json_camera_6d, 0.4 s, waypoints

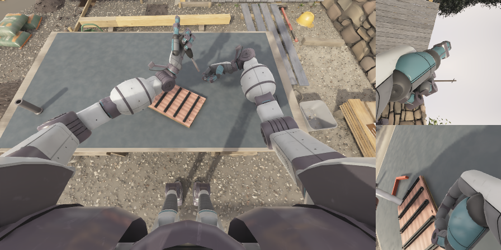R 103 -257 790, -67 74 -6, -55 -43 71, 0, tips 24 50 133, 28 66 135, 9 56 79. L 33 -384 551, 69 -24 -68, -8 91 -40, 0, tips 87 -116 98, 32 -48 86, 7 -43 73. Base. Head 0 68. Camera 724, 0 -38 -93
{"right": {"position": [0.103, -0.257, 0.790], "rotation": [-0.502, -0.509, -0.699, -0.552, -0.434, 0.712], "gripper": 0.000, "thumb": [0.024, 0.050, 0.133], "index": [0.028, 0.066, 0.135], "middle": [0.009, 0.056, 0.079]}, "left": {"position": [0.033, -0.384, 0.551], "rotation": [-0.716, -0.328, -0.616, -0.078, 0.915, -0.396], "gripper": 0.000, "thumb": [0.087, -0.116, 0.098], "index": [0.032, -0.048, 0.086], "middle": [0.007, -0.043, 0.073]}, "base": [0.000, 0.000, 0.000], "head": [0.002, 1.185]}

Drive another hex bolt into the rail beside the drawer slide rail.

{"right": {"position": [0.103, -0.257, 0.789], "rotation": [-0.501, -0.509, -0.700, -0.553, -0.434, 0.711], "gripper": 0.000, "thumb": [0.025, 0.055, 0.130], "index": [0.028, 0.063, 0.134], "middle": [0.009, 0.055, 0.079]}, "left": {"position": [0.054, -0.383, 0.581], "rotation": [-0.723, -0.277, -0.633, 0.105, 0.861, -0.497], "gripper": 0.000, "thumb": [0.083, -0.118, 0.098], "index": [0.032, -0.049, 0.082], "middle": [0.007, -0.046, 0.070]}, "base": [0.000, 0.000, 0.000], "head": [0.002, 1.185]}
